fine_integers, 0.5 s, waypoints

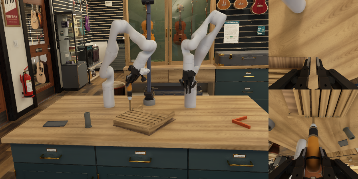R 336 -103 257, -28 -47 -84, 87 -50 0, 31. L 296 294 195, 0 -1 -100, 50 87 -1, 14. Camera 2002 176 633, -96 -14 -24, -14 99 -4
33646,-10311,25689,23961,13876,-7149,3123,29619,29403,19484,-8123,-30345,167,1411

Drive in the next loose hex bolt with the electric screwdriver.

33649,-10313,25082,23995,13914,-7160,2150,29641,29405,19507,-8122,-30345,166,1410
